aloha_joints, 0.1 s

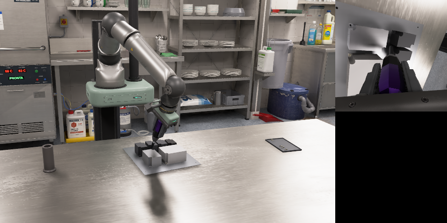R joints 9 61 35 79 -30 78 -80, 544 97 133, -45 -13 -88, -81 -35 46, 33. Torso joints 584. Base. Camera 1755 -285 595, -90 31 -29, 32 95 2
[0.159, 1.070, 0.607, 1.383, -0.518, 1.368, -1.403, 0.30, 0.584, 0.000, 0.000, 0.000]

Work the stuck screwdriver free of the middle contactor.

[0.157, 1.072, 0.605, 1.382, -0.516, 1.376, -1.402, 0.51, 0.584, 0.000, 0.000, 0.000]
